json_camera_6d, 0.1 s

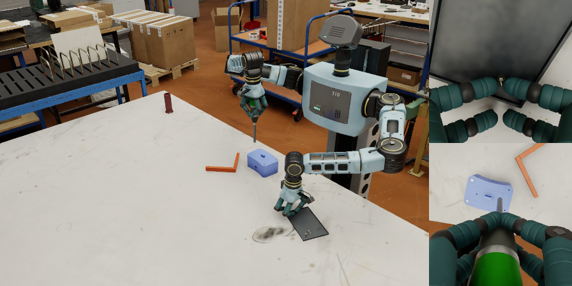R 158 -119 1495, 8 85 51, -75 -29 60, 0, tips 20 -5 125, 19 5 126, -19 11 129, -19 -15 130. L 279 258 1366, 4 85 53, -78 36 -51, 4, tips 19 10 109, 19 -10 109, -19 -10 109, -19 10 109. Base. Camera 929, -6 -86 -51
{"right": {"position": [0.158, -0.119, 1.495], "rotation": [-0.658, 0.432, -0.617, -0.748, -0.290, 0.597], "gripper": 0.000, "thumb": [0.020, -0.005, 0.125], "index": [0.019, 0.005, 0.126], "middle": [-0.019, 0.011, 0.129], "ring": [-0.019, -0.015, 0.130]}, "left": {"position": [0.279, 0.258, 1.366], "rotation": [0.624, 0.388, -0.678, -0.780, 0.358, -0.513], "gripper": 0.004, "thumb": [0.019, 0.010, 0.109], "index": [0.019, -0.010, 0.109], "middle": [-0.019, -0.010, 0.109], "ring": [-0.019, 0.010, 0.109]}, "base": [0.000, 0.000, 0.000]}

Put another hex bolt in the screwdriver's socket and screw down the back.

{"right": {"position": [0.158, -0.120, 1.494], "rotation": [-0.659, 0.431, -0.617, -0.748, -0.290, 0.596], "gripper": 0.000, "thumb": [0.018, 0.010, 0.117], "index": [0.019, -0.022, 0.107], "middle": [-0.019, -0.023, 0.104], "ring": [-0.019, 0.022, 0.104]}, "left": {"position": [0.279, 0.259, 1.367], "rotation": [0.624, 0.388, -0.678, -0.780, 0.358, -0.513], "gripper": 0.006, "thumb": [0.019, 0.010, 0.109], "index": [0.019, -0.011, 0.110], "middle": [-0.019, -0.010, 0.109], "ring": [-0.019, 0.010, 0.109]}, "base": [0.000, 0.000, 0.000]}
